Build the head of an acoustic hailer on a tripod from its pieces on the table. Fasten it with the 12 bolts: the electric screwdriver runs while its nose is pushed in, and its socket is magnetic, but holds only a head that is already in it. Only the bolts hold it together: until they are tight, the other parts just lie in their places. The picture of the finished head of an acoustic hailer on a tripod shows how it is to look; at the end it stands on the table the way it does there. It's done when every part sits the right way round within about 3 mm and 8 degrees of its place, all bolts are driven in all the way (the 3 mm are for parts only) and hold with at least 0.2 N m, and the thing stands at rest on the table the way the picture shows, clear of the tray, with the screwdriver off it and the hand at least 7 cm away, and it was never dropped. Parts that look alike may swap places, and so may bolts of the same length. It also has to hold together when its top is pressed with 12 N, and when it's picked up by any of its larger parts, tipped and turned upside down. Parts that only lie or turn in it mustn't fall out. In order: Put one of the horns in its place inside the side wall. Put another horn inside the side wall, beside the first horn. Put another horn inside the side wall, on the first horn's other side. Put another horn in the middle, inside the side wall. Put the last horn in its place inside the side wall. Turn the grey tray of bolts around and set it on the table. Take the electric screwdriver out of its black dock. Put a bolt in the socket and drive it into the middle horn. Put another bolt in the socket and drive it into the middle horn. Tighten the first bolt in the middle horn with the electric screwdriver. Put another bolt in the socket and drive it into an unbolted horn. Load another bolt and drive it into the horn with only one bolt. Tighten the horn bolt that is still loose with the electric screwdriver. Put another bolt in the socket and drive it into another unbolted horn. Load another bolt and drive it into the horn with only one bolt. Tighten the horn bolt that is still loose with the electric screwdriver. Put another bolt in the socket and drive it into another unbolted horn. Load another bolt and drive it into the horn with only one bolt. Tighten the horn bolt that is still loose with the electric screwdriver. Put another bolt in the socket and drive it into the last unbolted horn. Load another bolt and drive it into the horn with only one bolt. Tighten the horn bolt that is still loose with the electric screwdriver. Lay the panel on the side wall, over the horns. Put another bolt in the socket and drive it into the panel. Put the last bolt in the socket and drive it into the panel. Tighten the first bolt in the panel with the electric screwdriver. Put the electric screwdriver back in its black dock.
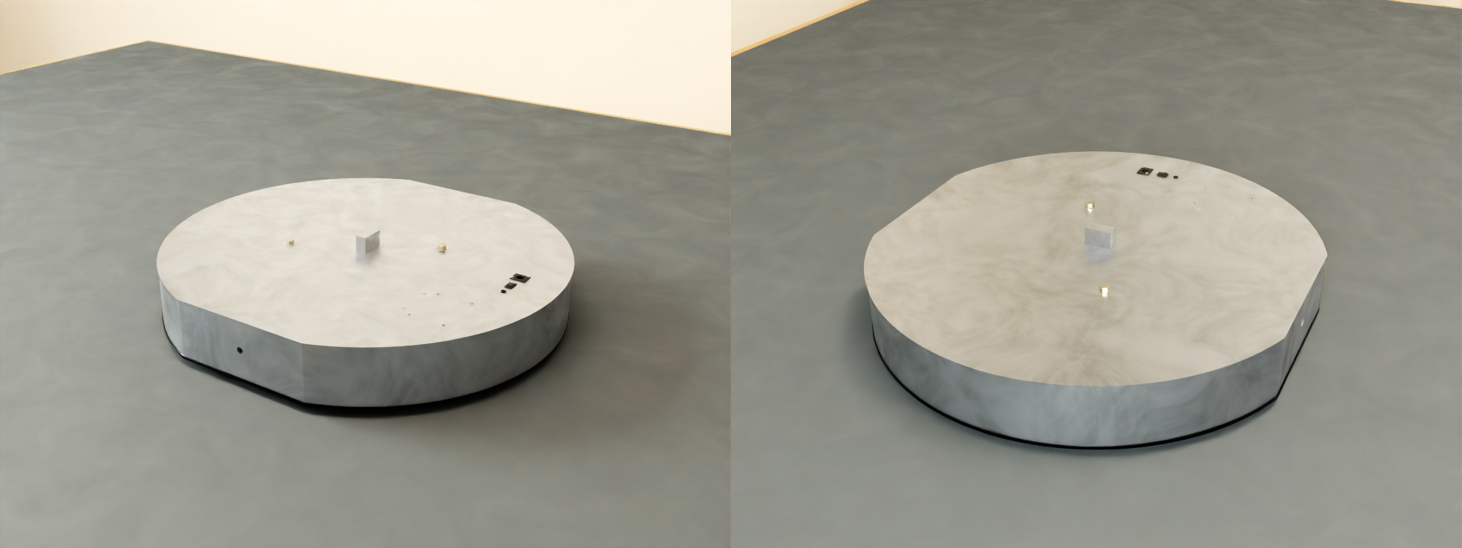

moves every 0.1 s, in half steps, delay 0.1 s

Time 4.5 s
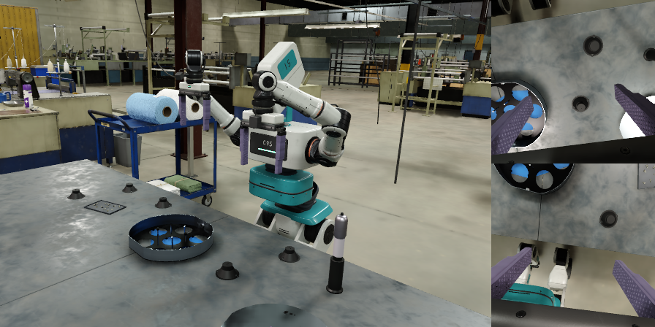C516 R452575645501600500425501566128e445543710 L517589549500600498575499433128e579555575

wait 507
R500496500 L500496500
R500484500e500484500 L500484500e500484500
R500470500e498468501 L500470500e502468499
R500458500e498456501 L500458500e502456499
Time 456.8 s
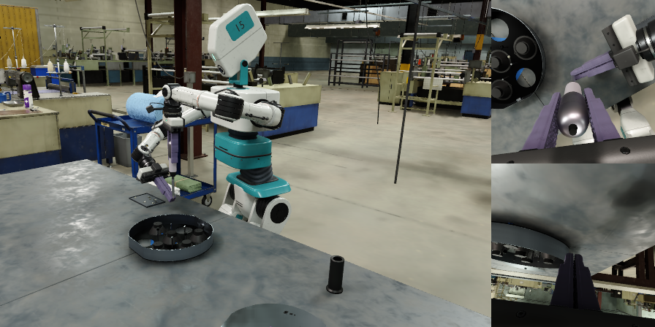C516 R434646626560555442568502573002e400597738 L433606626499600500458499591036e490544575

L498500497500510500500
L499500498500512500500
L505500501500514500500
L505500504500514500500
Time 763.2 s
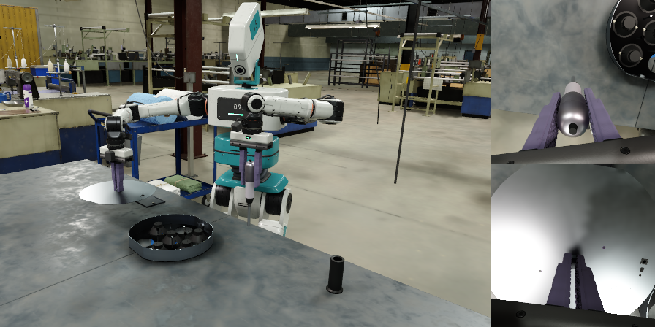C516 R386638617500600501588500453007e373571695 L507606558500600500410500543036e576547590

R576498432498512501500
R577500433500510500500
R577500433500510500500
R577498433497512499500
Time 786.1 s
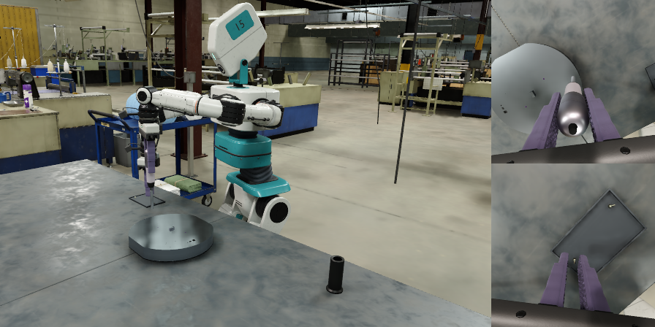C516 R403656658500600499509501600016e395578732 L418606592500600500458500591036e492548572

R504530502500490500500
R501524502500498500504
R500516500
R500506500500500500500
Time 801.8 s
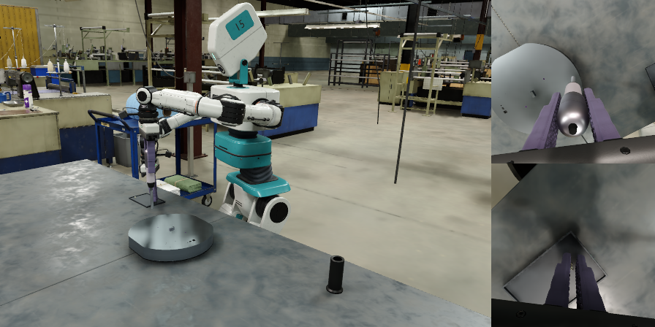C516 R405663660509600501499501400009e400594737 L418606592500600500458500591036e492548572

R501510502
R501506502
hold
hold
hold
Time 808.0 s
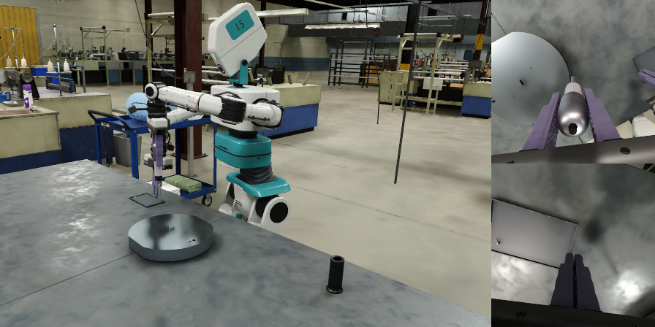C516 R411653651493599488590501457002e397586733 L423603605500600500458500591036e492546573

R520488474483420503500 L511492526
R521488476484420500500 L510492524
R525488471477424497500 L509490523
R526490466469430491500 L509490523
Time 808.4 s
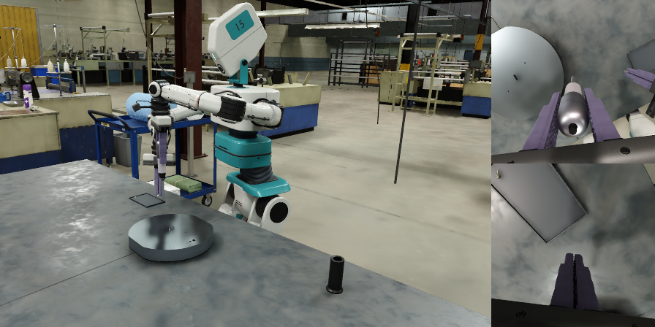C516 R417650644506596472597501523002e396584737 L426601610500600500458500591036e492545573

R533496462459440482500 L510490524
R539498456450452474500 L508492525
R545496450442462465500 L510492524
R545492450438468458500 L509492523500500500500
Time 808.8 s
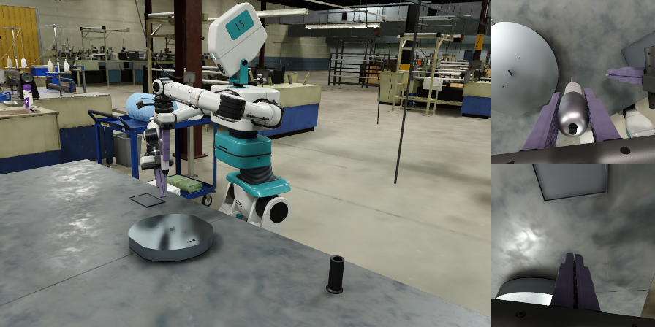C516 R424648637532581451583500555002e399593745 L428600615500600500458500591036e491544574

R540492453442474458500 L509490523
R536492458450478460500 L509490523
R530492468462482467500 L511490522
R521494481475488478500 L511492522
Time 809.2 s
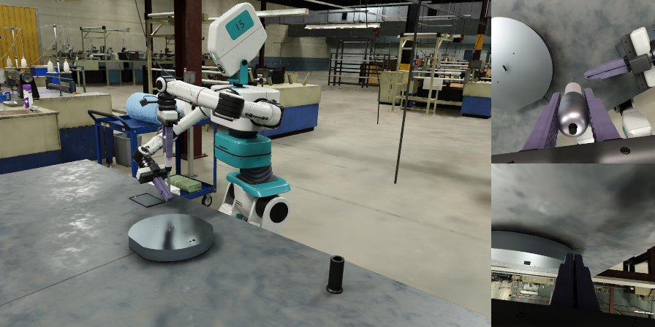C516 R432647627563542435571501570002e409609741 L430598620500600500458500591036e490543575

R513496490487494489500 L509492523
L508492521
L506494518
R500498500500498500500 L504496511
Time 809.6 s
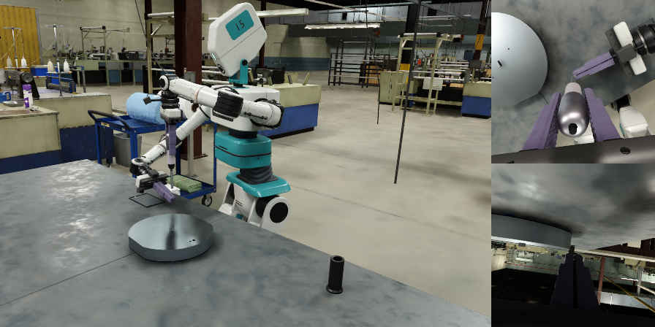C516 R434646625568531434569502573002e412612739 L432597625500600500458500591036e489542575

L501498506
R500500500
L500498500498500501500
hold
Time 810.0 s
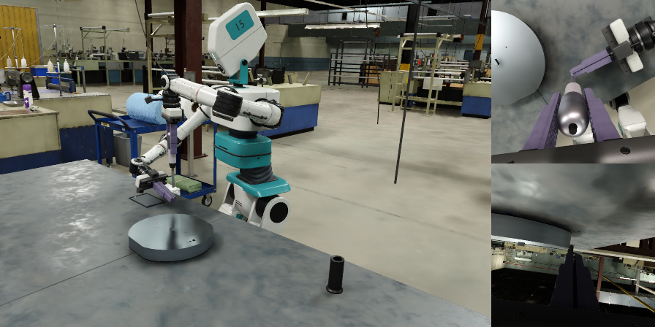C516 R434646625569531435568502573002e412612738 L432597626499600500458500591036e488542576

hold
R500500500
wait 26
L501500502
L501508502
L500518500
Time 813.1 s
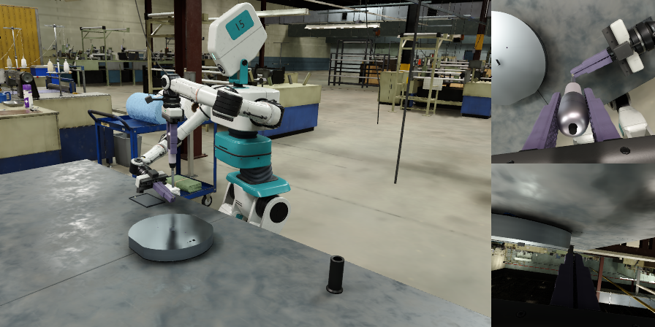C516 R434646625569531435568502573002e412612738 L432597626499600500458500591036e488542576

L499528498
L499530498
L501526497
L502518499
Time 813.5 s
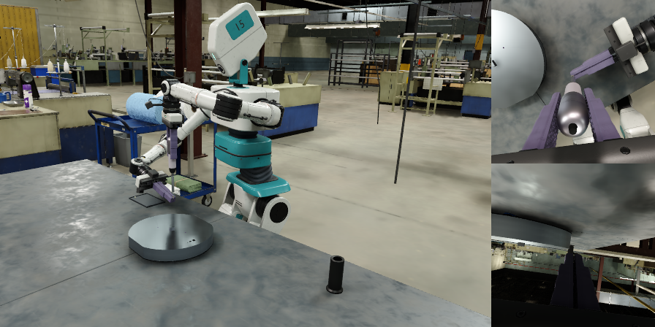C516 R434646625569531435568502573002e412612738 L432604626499600500458500591036e488545575

L500510500
L499504498500502500500
L498500497500508500500
R500498500 L499500498500512500500
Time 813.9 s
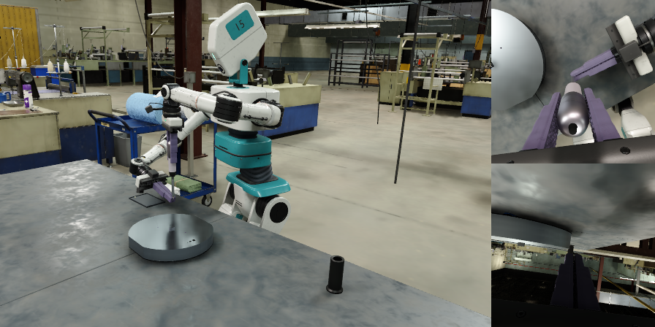C516 R434646626569532435568502573002e412612738 L432606625499600500459500591036e489546575

L505498501500512500500
L507498503500514500500
L500500504500514500500
L495500503502514499500
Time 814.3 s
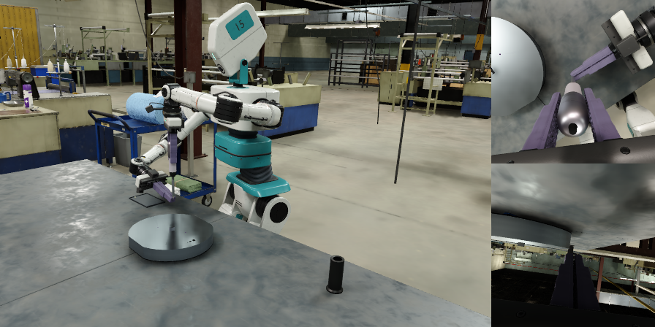C516 R434646626569532435568502573002e411611738 L432606626499600500469500595036e489547574

L499500498502514499500
L502500496501514502500
L505500501500512500500
L501500506500512500500
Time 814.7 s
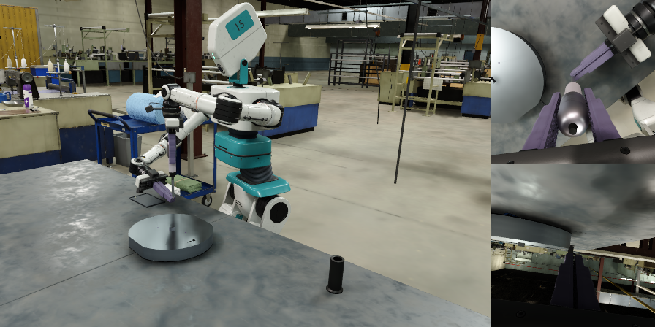C516 R434646625569532435568502573002e411611738 L432606626499600500480500598036e489547574

L495500503500514500500
L495498499502514499500
L500498496502514499500
L505498497501524502500
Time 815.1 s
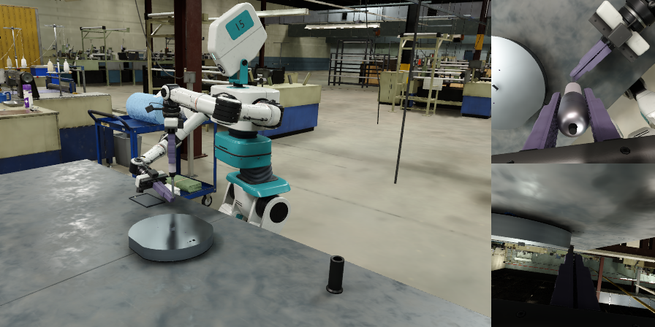C516 R434645625569531435568502573002e411611738 L432606626500600500489500599036e488548574

L503498501500546500500e503498498
L500500504499566498500
L499500505499574498500
L499500503500576500500
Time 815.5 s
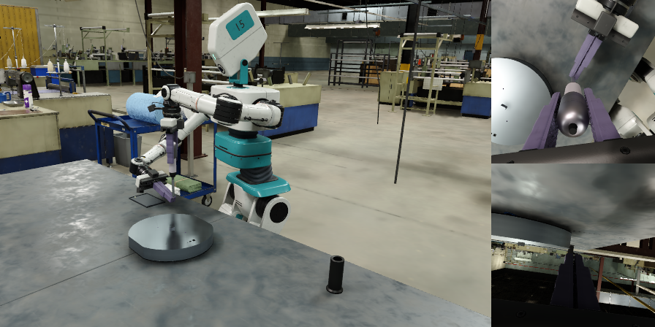C516 R434646626569531435568502573001e411612738 L432607626500600500528501596036e488548575

L501498502500578500500
L501498502500578500500
L501498502500578500500
L501498502500576500500
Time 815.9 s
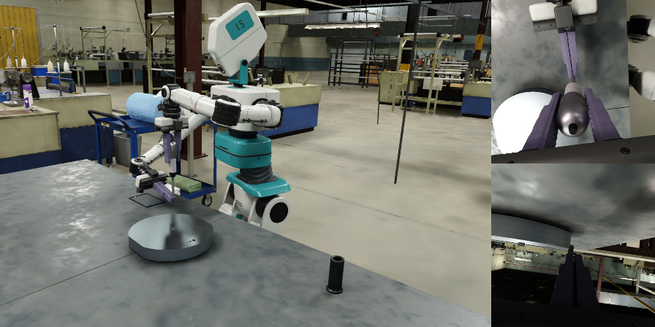C516 R434646625569532435568502573001e411611738 L433607627499600499577501564036e487550575

L501498502500574500500
L501498502500556500500e503500498
L500498500501514502500
L500498500503484501500
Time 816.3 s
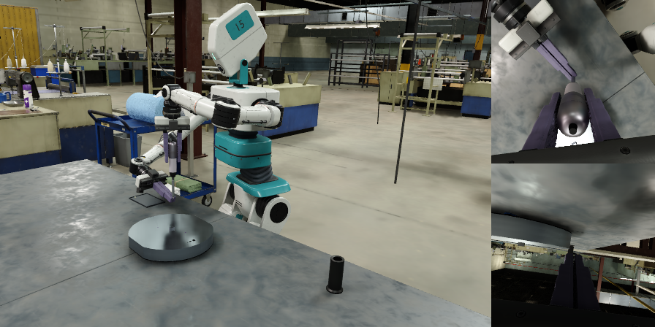C516 R434646626569532435568502573001e411612739 L434607627499600499597501524036e488551574

L500498500500484500500
hold
hold
hold
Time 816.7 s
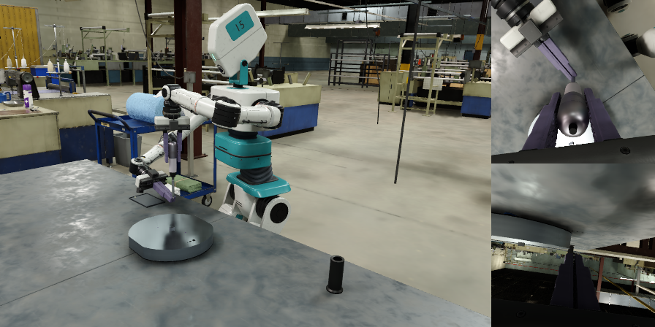C516 R434646625569532435568502573002e411612739 L434607627499600499595501533036e487551575

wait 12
R500500500500500500520
hold
hold
hold
hold
hold
hold
hold
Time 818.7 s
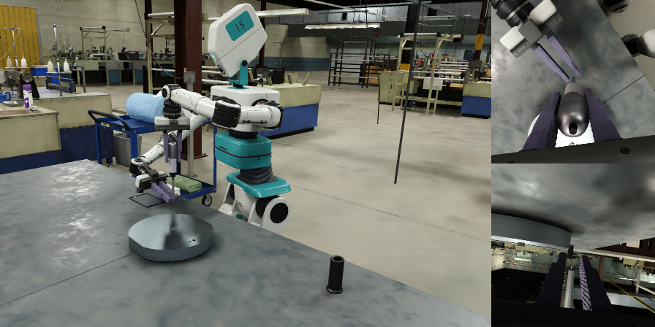C516 R434646625569532435568502573022e411612738 L434607627499600499595501533036e488551575

hold
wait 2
R498502504 L500494500
R492502507 L499488498
R483502515502500503500 L500482488
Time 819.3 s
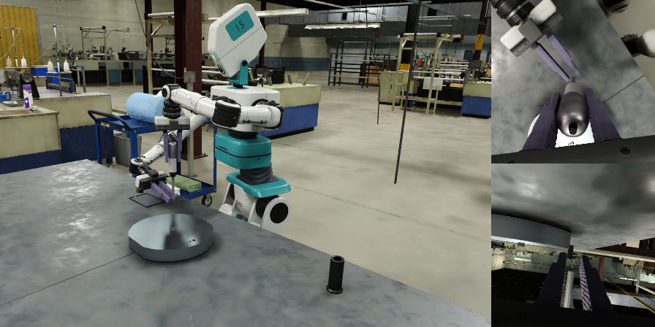C516 R433646626569532435568502573022e411612739 L434606627499600499595501533036e488550575

R476502522506500506500 L499480475
R462504534515502514500 L496482454
R448506545525504527500 L492486432
R434510558537504539500 L493492414
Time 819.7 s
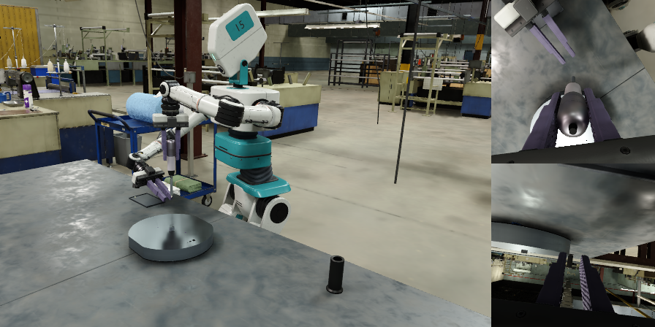C516 R425647633563546438569502572022e406606745 L433602617499600499595501533036e492550572

R425510566546504547500 L493500402
R419508571552506553500 L493502395
R415506576555506553497 L492500393
R413508580557508552507 L493502397e526500489
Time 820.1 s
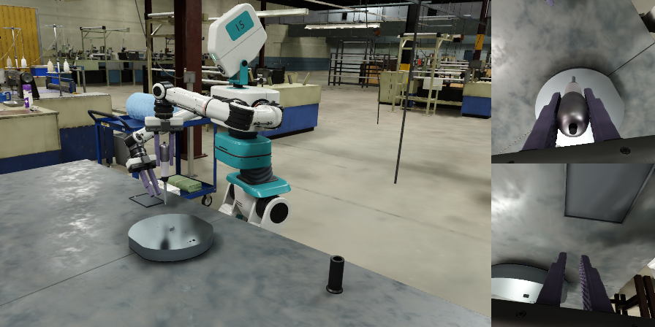C516 R408649649536585461572501570022e396588748 L431603594500600499595501533036e500552568

R413510580559512553490 L494506404
R414514579560516550500 L496510419
R419516579561518548500 L499514436
R430520570555516542491 L499514459
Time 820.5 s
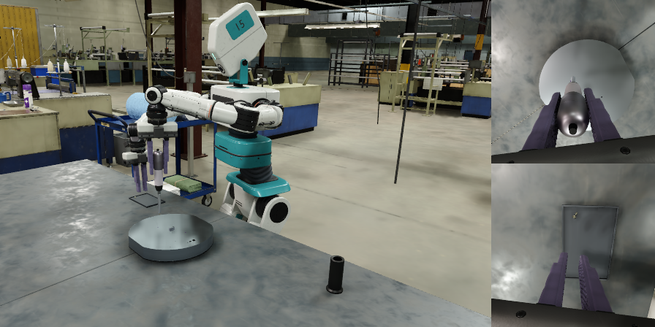C516 R389652666498600502579500561012e393576739 L430605576500600499595500533036e503553567

R445524556545514533500 L499512479
R464526538531510521500 L500508493
R481528523519506512500 L499502498
R494526510
